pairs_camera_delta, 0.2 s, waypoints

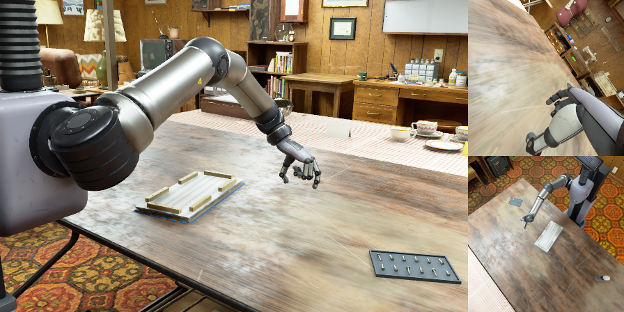R 163 67 1105, 0 96 29, 88 14 -45, 41, tips 13 3 100, 12 77 102, 5 37 63, -8 34 55. Base. Camera 438, 1 -96 -27

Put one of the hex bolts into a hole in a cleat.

position x=+21 y=+9 z=-42 rotation rx=+2.3 ry=-3.1 rz=-1.9 grip=-14 thumb thumb_x=+1 thumb_y=+10 thumb_z=-9 index index_x=+1 index_y=-11 index_z=-11 middle middle_x=+0 middle_y=+0 middle_z=+0 ring ring_x=+0 ring_y=+0 ring_z=+0 | base forward=+0 left=+0 turn_left=+0.0
